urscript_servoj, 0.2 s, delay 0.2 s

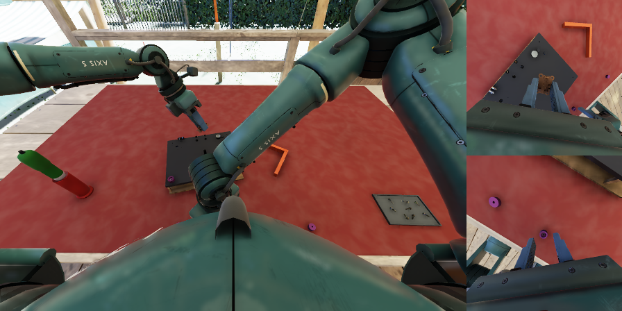R joints 111 -5 -119 120 -85 53 67, 247 39 54, 0 1 -100, 78 -63 0, 36. L joints 105 37 -110 89 -60 62 -3, 510 105 156, 0 -41 -91, -72 -63 28, 25. Torso joints 320. Base. Head 0 50. Camera 106 0 484, 64 0 -77, 0 -100 0
servoj([1.9459, -0.0790, -2.0772, 2.0991, -1.4840, 0.9309, 1.1626]) # right
rq_move(171) # right
servoj([1.8311, 0.6481, -1.9167, 1.5595, -1.0498, 1.0882, -0.0525]) # left
rq_move(198) # left
set_torso([0.320])
set_base([0.000, 0.000, 0.0000])
set_head([0.0004, 0.8725])

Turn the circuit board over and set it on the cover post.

servoj([1.9110, -0.1068, -2.1068, 2.0809, -1.5161, 0.9146, 1.1835]) # right
servoj([1.8291, 0.4975, -1.9884, 1.4053, -1.2363, 1.2730, -0.4369]) # left
rq_move(255) # left
set_head([0.0005, 0.8712])
